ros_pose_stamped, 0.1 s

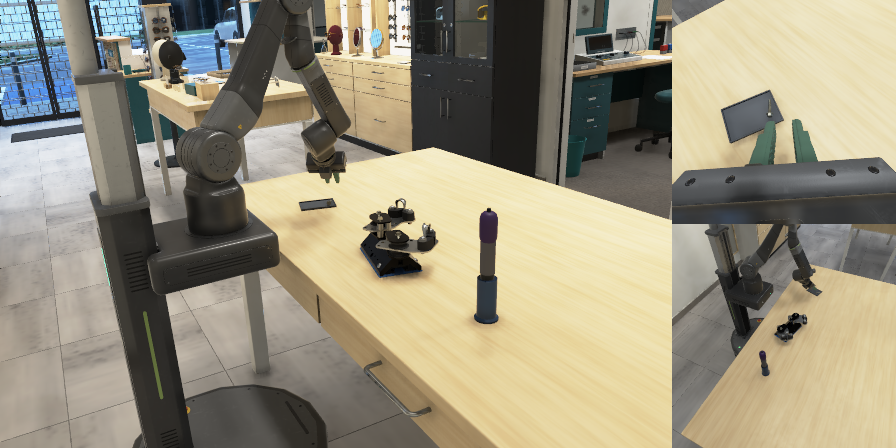R 478 225 110, 41 56 -72, 81 -59 0, 19. Base. Camera -254 -1373 619, 39 85 -35, 90 -44 -7
pose: {position: {x: 0.4779, y: 0.2247, z: 0.1095}, orientation: {x: -0.828, y: -0.419, z: -0.332, w: 0.167}}
gripper: {position: 0.0195}
base: {forward: 0.0000, left: 0.0000, turn_left: 0.000}

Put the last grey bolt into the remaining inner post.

pose: {position: {x: 0.4852, y: 0.2680, z: 0.0848}, orientation: {x: -0.829, y: -0.419, z: -0.331, w: 0.167}}
